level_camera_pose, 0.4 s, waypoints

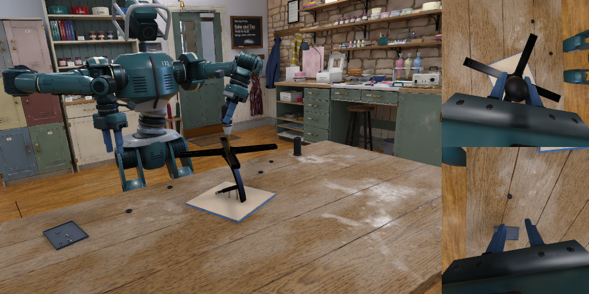R -370 263 978, 1 100 0, 86 -1 -51, 40. L 2 198 1054, -42 90 -12, -29 0 96, 34. Base. Camera 515, -2 27 96, 100 6 0
R407566494501600500586499449040 L500549513458590488471500596034 B500500500

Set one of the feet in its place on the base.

R414567507501600500586499449038 L502540515459590488472500596000
